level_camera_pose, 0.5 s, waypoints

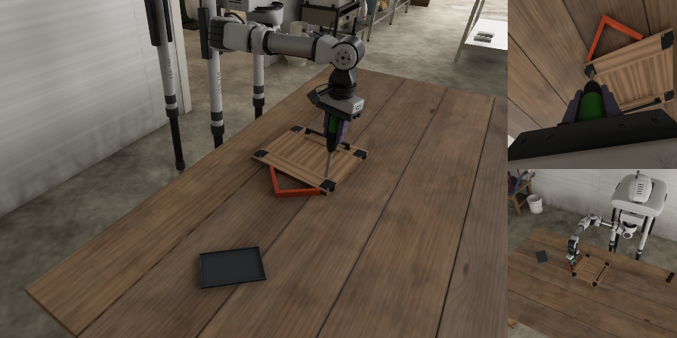R 217 486 797, 0 100 1, -66 -1 75, 32. Base. Camera 672, 0 60 80, 100 0 0
R554621449500600501434499575032 B500500500

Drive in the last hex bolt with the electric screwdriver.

R556624454500600501434499575000
